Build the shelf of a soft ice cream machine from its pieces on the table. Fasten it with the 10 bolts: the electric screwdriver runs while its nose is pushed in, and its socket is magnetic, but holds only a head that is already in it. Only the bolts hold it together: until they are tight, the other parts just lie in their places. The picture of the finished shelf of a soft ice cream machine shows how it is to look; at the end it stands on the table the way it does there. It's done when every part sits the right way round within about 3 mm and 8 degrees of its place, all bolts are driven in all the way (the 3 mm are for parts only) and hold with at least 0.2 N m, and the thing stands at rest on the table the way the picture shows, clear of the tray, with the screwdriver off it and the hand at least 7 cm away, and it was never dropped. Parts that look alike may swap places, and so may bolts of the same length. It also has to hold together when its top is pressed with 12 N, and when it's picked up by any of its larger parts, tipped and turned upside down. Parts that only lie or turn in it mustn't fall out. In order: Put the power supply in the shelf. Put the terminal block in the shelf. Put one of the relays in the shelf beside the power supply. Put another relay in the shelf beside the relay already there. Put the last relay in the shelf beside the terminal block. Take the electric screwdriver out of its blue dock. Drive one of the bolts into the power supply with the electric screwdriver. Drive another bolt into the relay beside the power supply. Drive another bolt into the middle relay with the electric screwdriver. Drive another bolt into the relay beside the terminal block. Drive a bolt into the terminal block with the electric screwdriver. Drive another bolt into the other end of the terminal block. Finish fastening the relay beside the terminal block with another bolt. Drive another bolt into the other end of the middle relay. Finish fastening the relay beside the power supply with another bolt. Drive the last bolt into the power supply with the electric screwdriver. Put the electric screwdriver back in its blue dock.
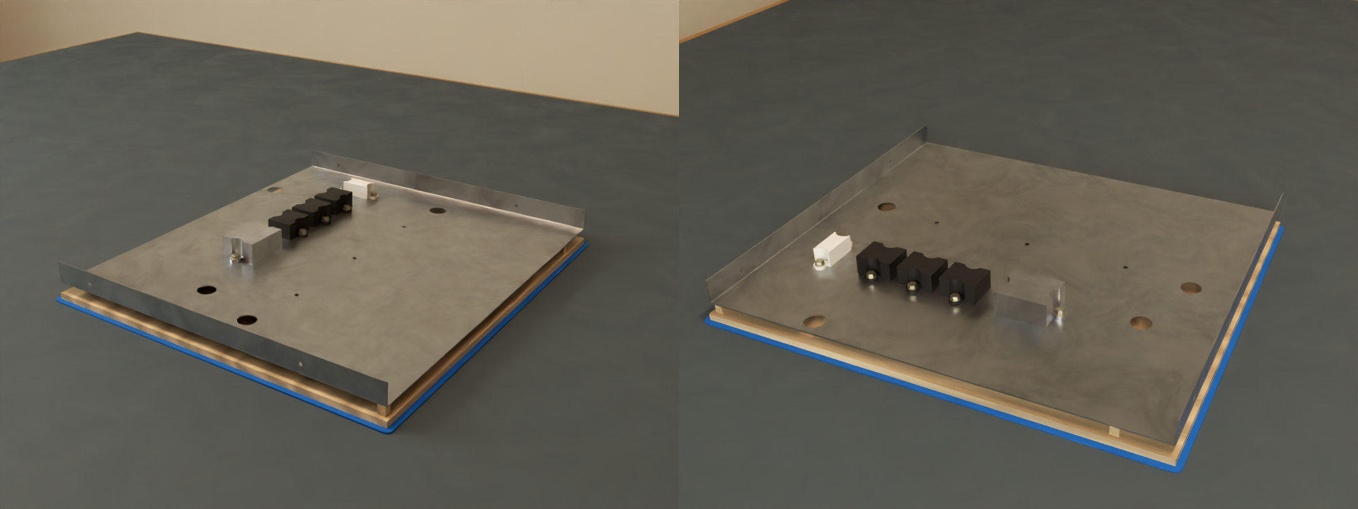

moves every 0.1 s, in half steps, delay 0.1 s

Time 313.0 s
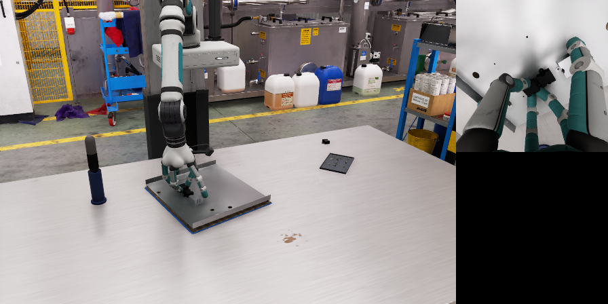C524 R464654533507600505418509443017t500483646i589471645m510513646r490513646l405469643e457512592

hold
R498500500
hold
hold
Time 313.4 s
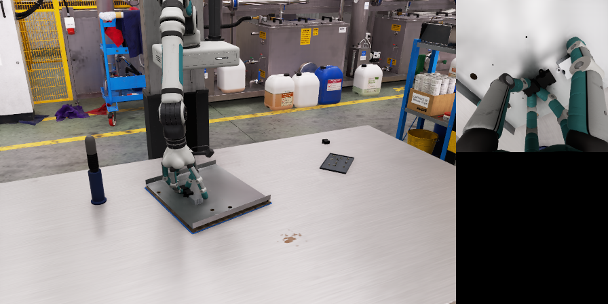C524 R464655532507600504418508443017t500483646i589471645m510513646r490513646l405469643e457512592

R500498502
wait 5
R500496502
hold
hold
hold
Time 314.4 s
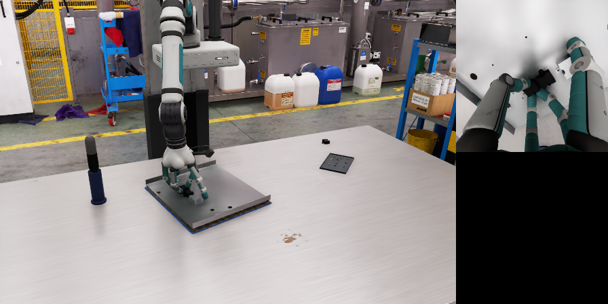C524 R464655532507600504418508443017t500483646i589471645m510513646r490513646l405469643e457512592

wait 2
Rt500511494m499493497r501494497l496499498
R499498504t500504498m500498499r500498499l499500499
Rt500499500m500501500r499500500l501500500
Rr499500500
Rt500499500m501500500r499500500l503501502
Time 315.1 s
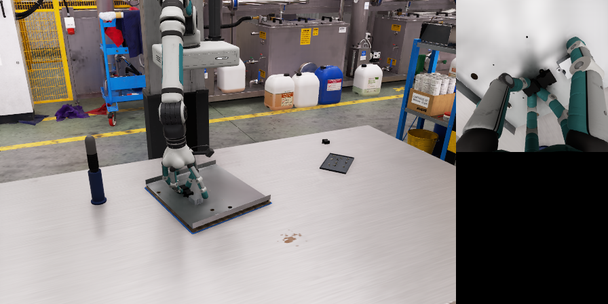C524 R464655533507600504418508443019t500481646i589471645m510514646r490514646l406469643e457511592

Rm501501500r499501500l501500501
Rt500497500i504499498m503503500r497503500l499500500
Rt500492500i511496494m506507500r494507500l491497494
Rt500490500i513496492r495507500l487496491
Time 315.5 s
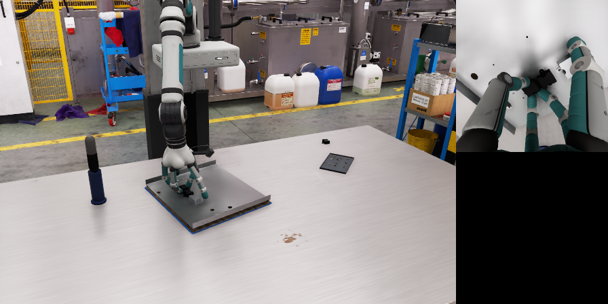C524 R464655533507600504418508443027t500478646i593470643m513517646r487517646l403468642e457511592

Rt500494501i513496492m504505501r497505501l491497493
Ri512496491l489497491
Rt500501500i510497492
Ri505498496r499502501
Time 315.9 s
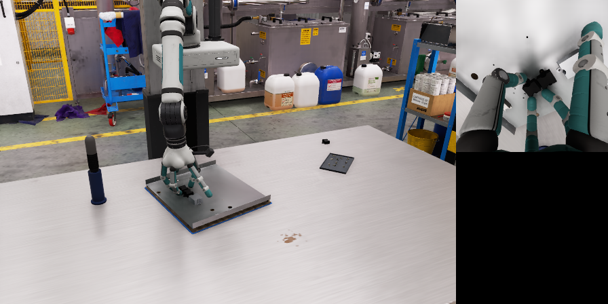C524 R464655533507600504418508443038t500472647i608465634m516521646r484521646l393466635e457511592

Rm500502501l493498494
R500498502i503499497l496498496
Rl496498496
R498496502i502499498
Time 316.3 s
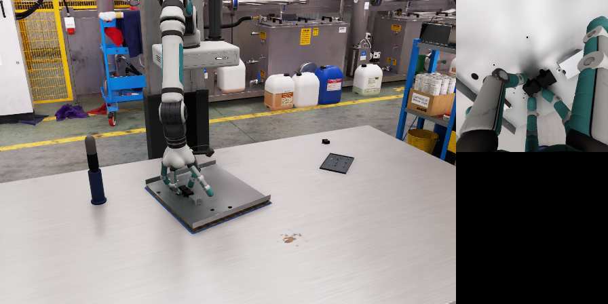C524 R464655533507600504418508443038t500473646i611464631m516522647r484522647l390464631e457511592

R498494502m501501500l497499497
R498492500
R498484500m500500499
R498474502t500498500m501501499
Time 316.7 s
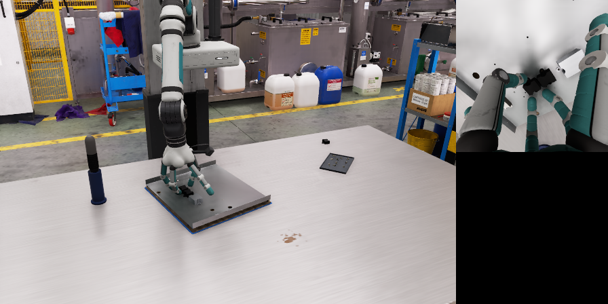C524 R464654533507600504418508443040t500473646i613463629m516523647r484523647l389464631e457511592

R495464505t500495500m503504500r497504500
R489458508t500492500m505506500r496506499
R487462506
R491470506m502503500
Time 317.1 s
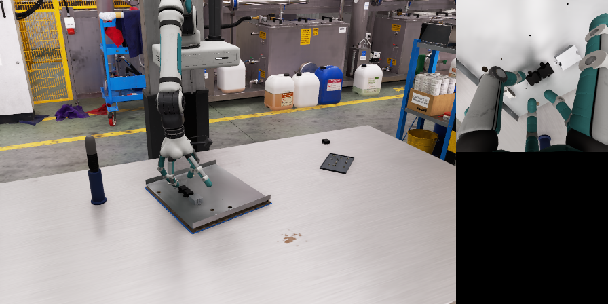C524 R462646534507600504418508443050t500466646i613463629m519527646r481526646l389464631e456505594

R494482503r499502500
hold
hold
hold
hold
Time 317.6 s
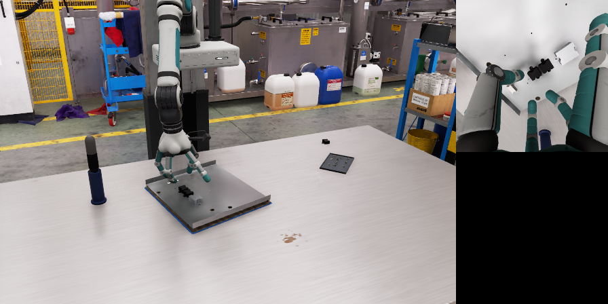C524 R461643534507600504418508443055t500464646i613463629m521529646r480529646l389464631e455502596

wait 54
R500498502
R509494506500496500500
R521488517500490500500
R542482531500478498500
R561476544500466498500
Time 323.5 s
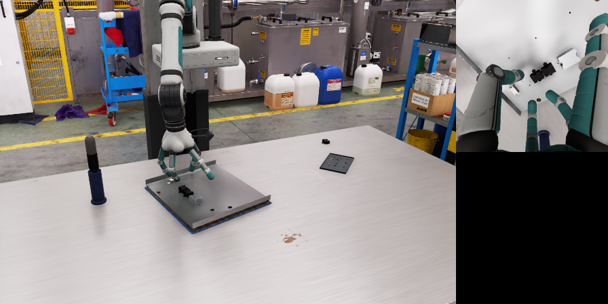C524 R464642536507600504421508439055t500464646i613463629m521529646r480529646l389464631e457501596

R572478552500460498500
R579484557500456498500
R582490561500454498500
R582492563500454500500
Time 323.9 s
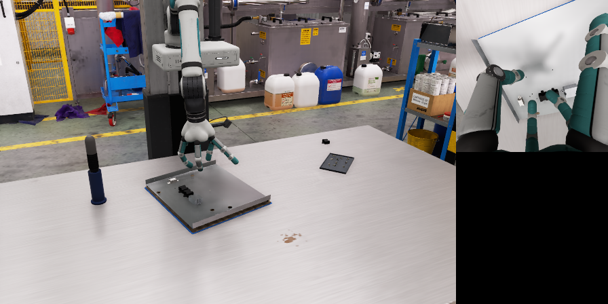C524 R483638549506600506447508415055t500464646i613463629m521529646r480529646l389464631e468492603

R583492565502454498500
R585492566502454498500
R582492563500456498500
R580492559500456498500
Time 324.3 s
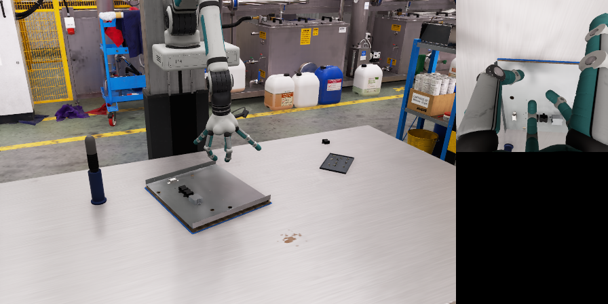C524 R499637561504600508475509404055t500464646i613463629m521529646r480529646l389464631e476489607

R576494560500454498500
R576494562500454498500
R578496563499454496500
R580496563499454496500
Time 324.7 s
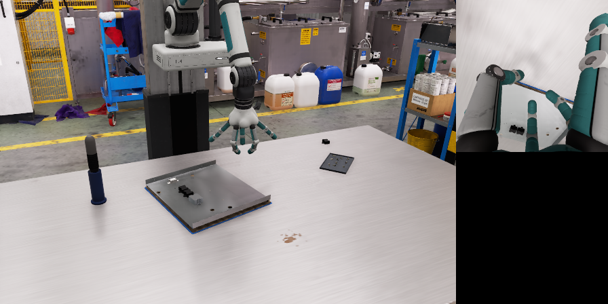C524 R516636573502600508509508401055t500464646i613463629m521529646r480529646l389464631e487487614

R582500563500454498500
R584500562500454498500
R584500562500456498500
R582498563499456496500
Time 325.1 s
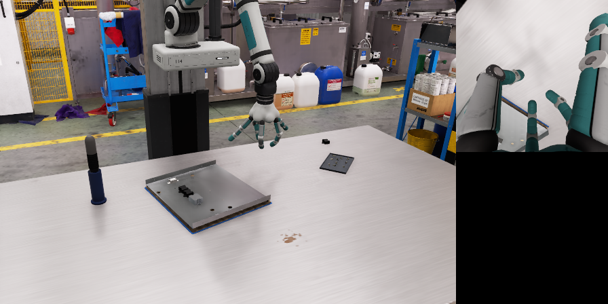C524 R536636588500600508545507411055t500464646i613463629m521529646r480529646l389464631e500487623

R580500563499454496500
R580500563499454496500
R578502563500454498500
R578502563500454498500
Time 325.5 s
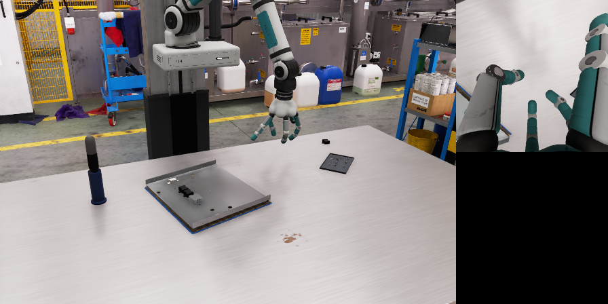C524 R554637601499600507573505432055t500464646i613463629m521529646r480529646l389464631e510489631

R578502563499456496500
R580500563497456496500
R580502563497454496500
R580504563497454496500
